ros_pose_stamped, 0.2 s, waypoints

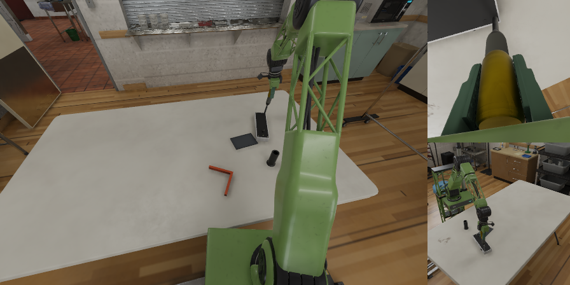R 941 -139 183, 6 -15 -99, 99 -8 8, 34. Base. Head 2 48. Camera 19 197 746, 67 2 -74, 3 -100 0
pose: {position: {x: 0.9408, y: -0.1392, z: 0.1828}, orientation: {x: 0.734, y: 0.674, z: -0.029, w: 0.078}}
gripper: {position: 0.0342}
base: {forward: 0.0000, left: 0.0000, turn_left: 0.000}
head: {pan: 0.034, tilt: 0.836}

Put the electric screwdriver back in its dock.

pose: {position: {x: 0.9325, y: -0.1376, z: 0.1829}, orientation: {x: 0.734, y: 0.673, z: -0.013, w: 0.091}}
gripper: {position: 0.0248}
